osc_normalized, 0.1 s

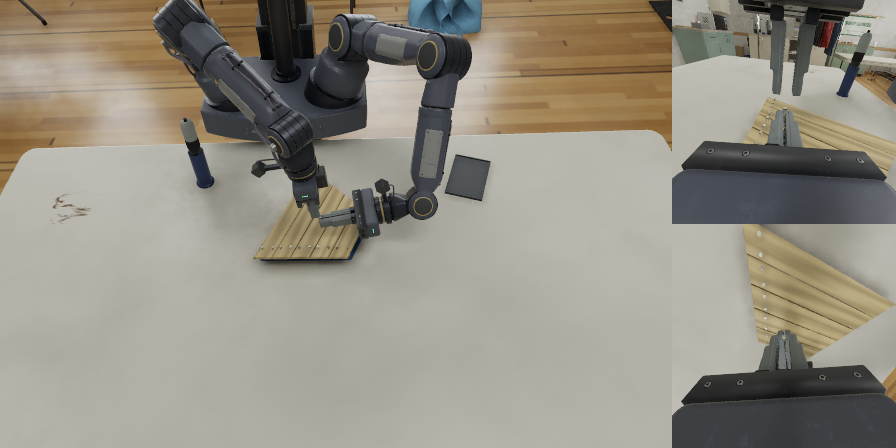R 526 98 131, -1 14 -99, -100 -9 0, 14. L 524 117 87, 8 -99 -15, -100 -9 0, 2. Base. Camera 1290 173 1011, -63 -2 -77, 1 100 -4

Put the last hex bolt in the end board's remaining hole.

[0.000, 0.000, 0.000, 0.000, 0.000, 0.000, 0.74, -0.001, -0.011, 0.001, 0.000, 0.000, 0.000, 1.00, 0.000, 0.000, 0.000]
